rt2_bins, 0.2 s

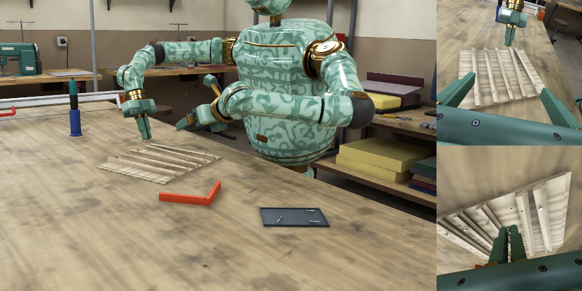R 540 -152 67, -4 45 -89, -97 -23 -7, 6. L 525 138 162, 0 -89 -45, -100 0 0, 110. Base. Camera 1206 1175 439, -57 -78 -26, -81 58 2

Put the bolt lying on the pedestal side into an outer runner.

0 130 136 141 135 102 170 255 128 128 128 128 128 128 0 128 128 128
